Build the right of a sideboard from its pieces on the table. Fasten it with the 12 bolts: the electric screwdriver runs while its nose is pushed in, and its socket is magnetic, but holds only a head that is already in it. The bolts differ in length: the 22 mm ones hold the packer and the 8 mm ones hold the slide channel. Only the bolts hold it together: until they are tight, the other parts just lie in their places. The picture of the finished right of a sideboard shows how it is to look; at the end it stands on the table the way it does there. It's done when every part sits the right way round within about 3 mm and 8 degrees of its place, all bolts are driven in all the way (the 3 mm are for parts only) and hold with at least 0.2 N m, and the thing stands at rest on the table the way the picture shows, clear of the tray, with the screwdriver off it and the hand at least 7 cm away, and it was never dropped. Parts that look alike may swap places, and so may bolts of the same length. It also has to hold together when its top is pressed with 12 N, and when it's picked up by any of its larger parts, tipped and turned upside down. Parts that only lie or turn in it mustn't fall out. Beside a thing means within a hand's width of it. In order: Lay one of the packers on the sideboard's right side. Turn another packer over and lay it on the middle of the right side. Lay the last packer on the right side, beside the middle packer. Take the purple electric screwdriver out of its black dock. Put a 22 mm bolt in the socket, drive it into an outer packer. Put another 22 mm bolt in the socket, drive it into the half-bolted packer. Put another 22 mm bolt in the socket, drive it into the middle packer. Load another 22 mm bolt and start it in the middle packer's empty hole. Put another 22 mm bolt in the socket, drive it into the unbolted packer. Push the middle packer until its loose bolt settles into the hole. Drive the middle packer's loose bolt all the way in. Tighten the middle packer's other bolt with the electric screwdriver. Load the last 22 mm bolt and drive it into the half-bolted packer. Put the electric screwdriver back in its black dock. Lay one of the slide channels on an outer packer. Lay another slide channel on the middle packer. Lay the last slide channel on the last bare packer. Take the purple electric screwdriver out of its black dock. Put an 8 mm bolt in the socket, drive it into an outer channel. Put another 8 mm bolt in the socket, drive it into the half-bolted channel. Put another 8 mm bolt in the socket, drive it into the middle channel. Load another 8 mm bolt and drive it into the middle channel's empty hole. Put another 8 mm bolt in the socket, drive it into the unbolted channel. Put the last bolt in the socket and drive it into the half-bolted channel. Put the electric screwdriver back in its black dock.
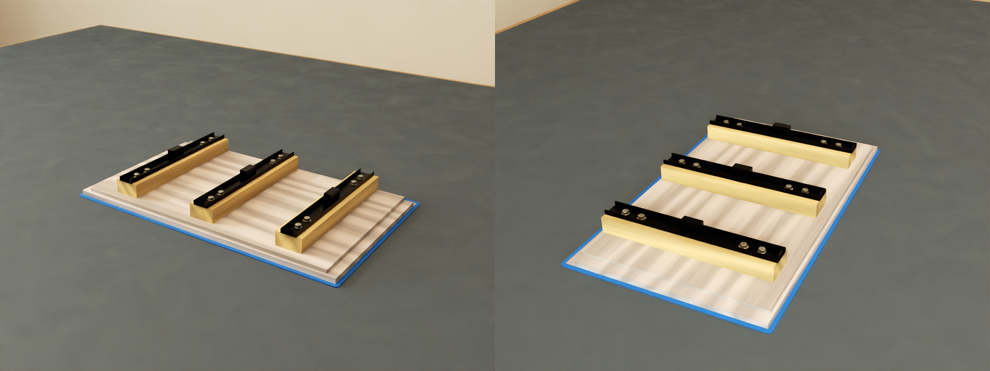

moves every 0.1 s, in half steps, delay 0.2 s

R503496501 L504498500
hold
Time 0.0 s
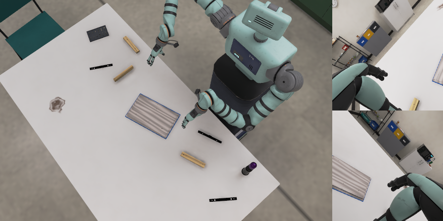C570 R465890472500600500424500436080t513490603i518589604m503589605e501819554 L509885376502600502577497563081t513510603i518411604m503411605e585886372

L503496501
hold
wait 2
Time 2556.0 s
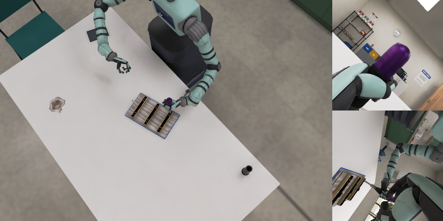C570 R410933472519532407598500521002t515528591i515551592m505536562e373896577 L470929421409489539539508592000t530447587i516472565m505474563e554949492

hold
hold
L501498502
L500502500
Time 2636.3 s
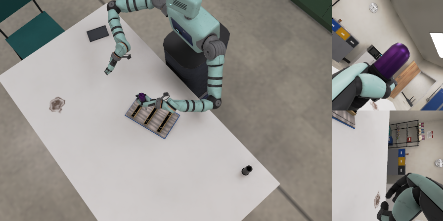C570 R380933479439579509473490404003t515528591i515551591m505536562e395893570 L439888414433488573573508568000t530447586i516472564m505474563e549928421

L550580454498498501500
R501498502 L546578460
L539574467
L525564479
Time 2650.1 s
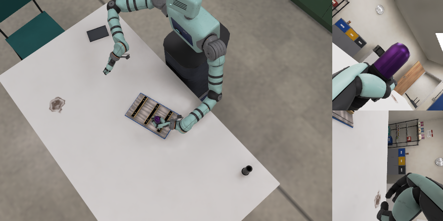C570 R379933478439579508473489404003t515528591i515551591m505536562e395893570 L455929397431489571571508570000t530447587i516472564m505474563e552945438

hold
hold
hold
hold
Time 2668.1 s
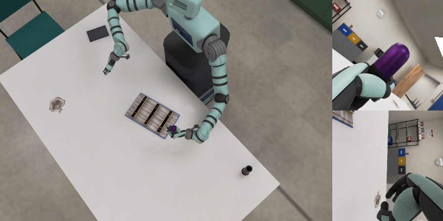C570 R379933478439579508473489404003t515528591i515551591m505536562e395893570 L483915375431488572571508570000t530446586i516472564m505474562e562935429

L559460490e509488492
L544460512
L522472518500500500500
L506484510
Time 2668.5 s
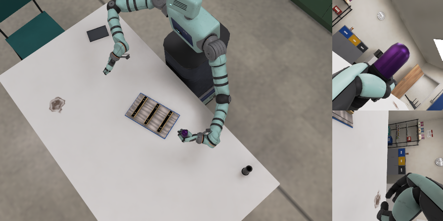C570 R379932478439579508473489404003t515528591i515551591m505536562e395893570 L496908371431488572571508570000t530446586i516472564m505474562e565933428

hold
hold
L500496504
hold
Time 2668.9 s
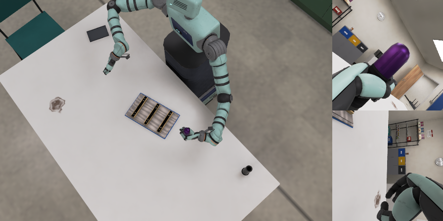C570 R379933478439579509473490404003t515528591i515551591m505536562e395893570 L497907372431487572571508570000t530446586i516472564m505474562e566933428

hold
hold
hold
hold
hold
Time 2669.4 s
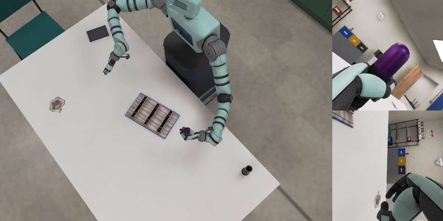C570 R379933478439579508473489404003t515528591i515551591m505536562e395893570 L497907372432487572571508570000t530446586i516472564m505474562e566933428

Lm501487485
hold
hold
hold
Lm500487485
Li502491477
hold
hold
hold
hold
hold
Li501491477
hold
Lm499487485
hold
hold
hold
hold
hold
Lm501487484
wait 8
Lt498490494
hold
hold
hold
hold
Lt498490493i502491477
hold
hold
hold
Lm500487484
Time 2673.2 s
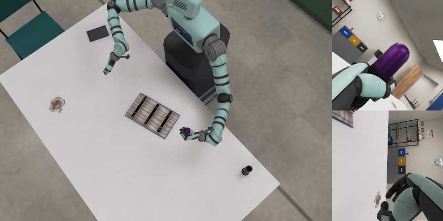C570 R379933478439579508473489404003t515528591i515551591m505536562e395893570 L497907372432487572571508570000t531446586i516472564m504474562e566933428

hold
hold
Li501491477
hold
hold
hold
Lm499487485
hold
hold
hold
hold
hold
Lm501487485
hold
hold
hold
hold
hold
hold
Lm500487484
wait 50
Li502491477
Lt497490494
hold
hold
hold
hold
hold
hold
Li501491477
Lt498490493
hold
hold
hold
hold
hold
hold
hold
hold
hold
hold
hold
hold
hold
hold
hold
hold
hold
hold
hold
hold
hold
hold
hold
hold
hold
hold
hold
hold
hold
hold
hold
hold
hold
hold
hold
hold
hold
hold
hold
hold
hold
hold
hold
hold
Li502491477
hold
Lm500487485
hold
hold
hold
hold
Li501491477
hold
hold
hold
hold
hold
hold
hold
hold
hold
hold
hold
hold
hold
hold
hold
hold
Lm500487484
hold
hold
hold
hold
hold
hold
hold
hold
hold
hold
hold
hold
hold
hold
hold
hold
hold
hold
hold
hold
hold
hold
hold
hold
hold
hold
hold
hold
hold
hold
hold
hold
hold
hold
hold
hold
hold
hold
hold
hold
hold
hold
Lt497490494
hold
hold
hold
hold
hold
hold
Lt498490493
hold
Lm501487485
hold
hold
hold
hold
hold
hold
Lm500487484
hold
hold
Li502491477
hold
hold
hold
hold
Lm499487485
hold
Li501491477
hold
hold
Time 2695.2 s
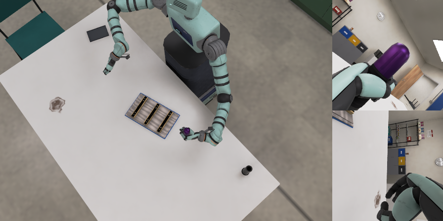C570 R379933478439579508473489404003t515528591i515551591m505536562e395893570 L497907372432487572571508570000t530446586i516472564m505474562e566933428

hold
Lm501487484
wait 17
Lm500487485
hold
hold
hold
hold
hold
B500501500
B500508500
B500520500
B500533500
Li502491477 B500544500
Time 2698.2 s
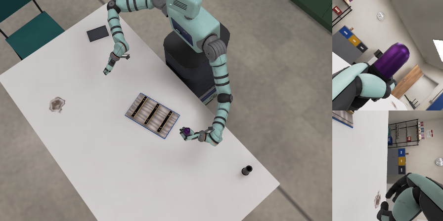C570 R379933478439579508473489404003t515528591i515551591m505536562e396893569 L497906372431488572571508570000t530446586i516472564m505474563e567933427

B499553500
B499558500
Lt498490494 B500559500
L500494504 B500556500
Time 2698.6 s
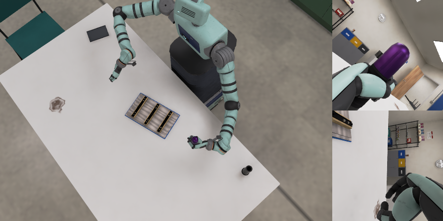C570 R394933461439579508473490404003t515528591i515551591m505536562e413893549 L512907355431487572571508570000t530446586i516472564m505474563e583933408

B499551500
B500543500
Li501491477 B500531500
Lm499487484 B500517500
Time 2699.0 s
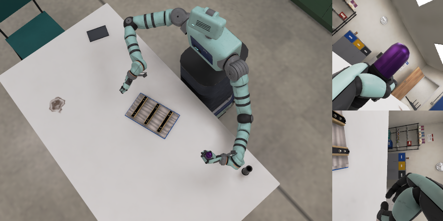C570 R410933442439579509473490404003t515528591i515551591m505536562e427893533 L528907336432487572571508570000t531446587i516472564m505474563e598933391

hold
Lt498490493
hold
Lm500487484
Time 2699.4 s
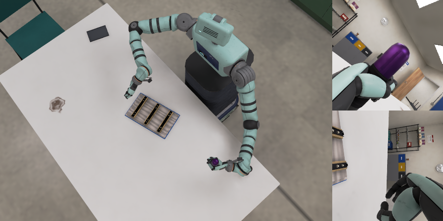C570 R414932437439579509473490404003t515528591i515551591m505536562e430893530 L532907331432487572571508570000t531447587i516472564m504474562e601934387

hold
Lm501487484
hold
hold
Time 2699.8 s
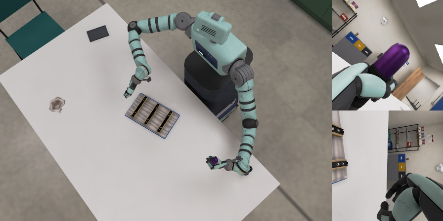C570 R414933438439579509473490404003t515528591i515551591m505536562e430893529 L532907331432487572571508570000t531446586i516472564m504474562e601933387

hold
hold
hold
hold
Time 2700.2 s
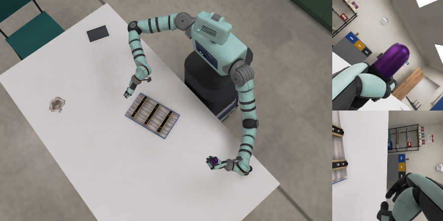C570 R414933438439579508473489404003t515528591i515551591m505536562e430893529 L532907332432487572571508570000t531446586i516472564m505474562e601933387

hold
L502494503
L520490503499492498500
L544484500499484498500
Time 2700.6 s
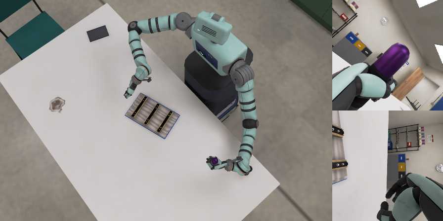C570 R414933438439579509473489404003t515528591i515551591m505536562e430893529 L532907332432487572571508570000t531446586i516472564m505474562e601933387

L572480498497476499500
L594478495497468499500
L600476494497466499500m500487485
L598476495497466499500
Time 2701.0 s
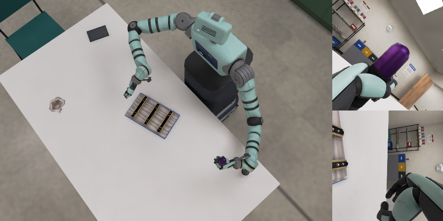C570 R414933438439579508473489404003t515528591i515551591m505536562e430893529 L547904330419488558557508582000t531446586i516472564m505474562e612935394

L598476498499464498500
L596476499499464498500
L597474496498464501500t497490494
L593474493498466501500
